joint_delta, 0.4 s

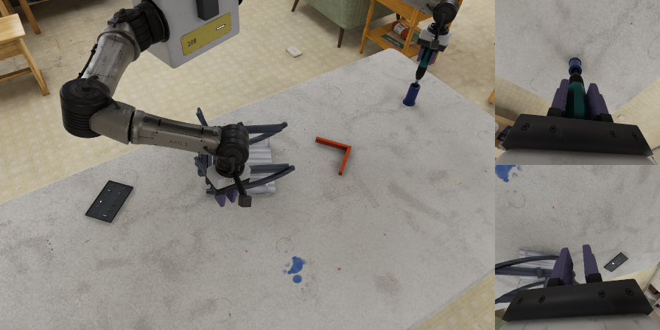R joints 103 50 -114 96 90 -85 -124, 541 -345 259, -3 -20 -98, -19 -96 21, 20. L joints 90 56 -108 44 -68 78 -94, 585 602 217, 3 -16 -99, -98 -20 0, 30. Torso joints 365. Base. Camera 996 -687 1064, -47 44 -77, 70 71 -2

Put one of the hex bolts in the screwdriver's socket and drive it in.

R503500501501502496499500 L591527484568479559537470 T497 B500500500
